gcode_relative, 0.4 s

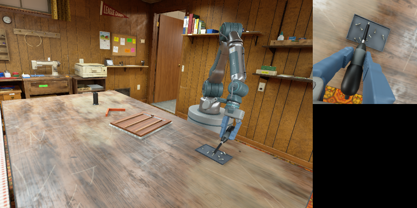R 384 310 831, 33 3 -94, 8 -100 -1, 31. Base. Camera 1193 682 1213, -64 -71 -28, -75 66 7

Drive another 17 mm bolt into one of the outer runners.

G91 G1 X-2.7 Y-4.1 Z2.1 A0.0 B0.0 C0.0 S21.4
